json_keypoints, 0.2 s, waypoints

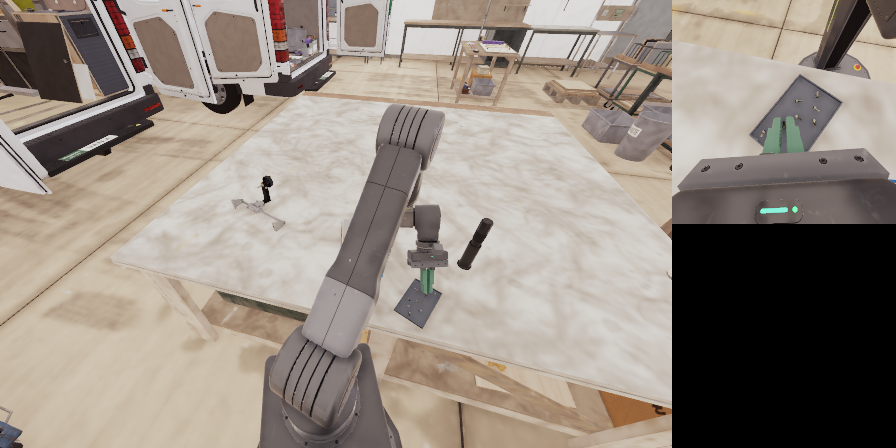R 316 -351 48, -59 5 -81, 7 100 1, 6. Base. Camera -86 -13 736, 73 -10 -68, -13 -99 0
{"arm": {"points": [387.1, -356.6, 144.7, 315.5, -363.9, 47.8, 317.3, -337.7, 48.0]}, "base": [0.0, 0.0, 0.000]}

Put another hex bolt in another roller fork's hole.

{"arm": {"points": [391.7, -335.8, 170.8, 353.4, -356.1, 58.1, 348.5, -329.9, 58.2]}, "base": [0.1, 0.1, 0.000]}
